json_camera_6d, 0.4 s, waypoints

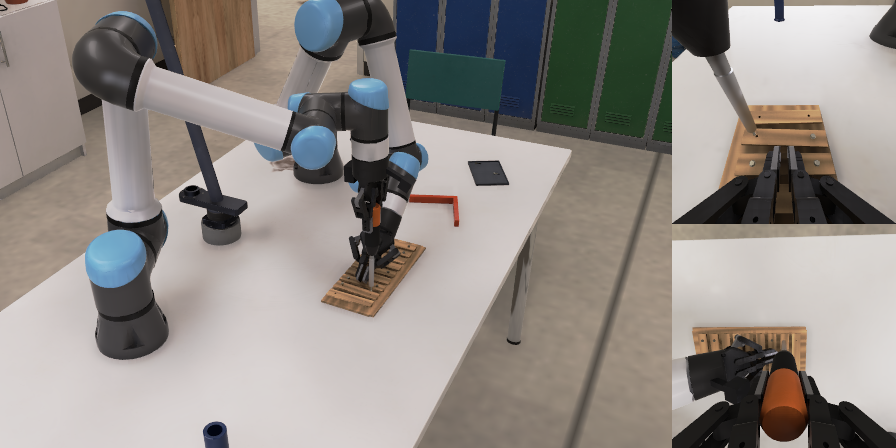R 75 -13 1553, 4 86 51, -47 47 -75, 32. L 67 109 1693, -35 90 -24, -88 -23 41, 8. Camera 1013, -2 -85 -52
{"right": {"position": [0.075, -0.013, 1.553], "rotation": [0.880, 0.210, -0.427, -0.474, 0.468, -0.746], "gripper": 0.032}, "left": {"position": [0.067, 0.109, 1.693], "rotation": [-0.316, -0.360, -0.878, -0.881, -0.232, 0.412], "gripper": 0.008}}

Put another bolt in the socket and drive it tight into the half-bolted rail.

{"right": {"position": [0.074, -0.007, 1.556], "rotation": [0.880, 0.209, -0.427, -0.474, 0.468, -0.746], "gripper": 0.015}, "left": {"position": [0.066, 0.117, 1.696], "rotation": [-0.319, -0.345, -0.883, -0.883, -0.231, 0.409], "gripper": 0.009}}
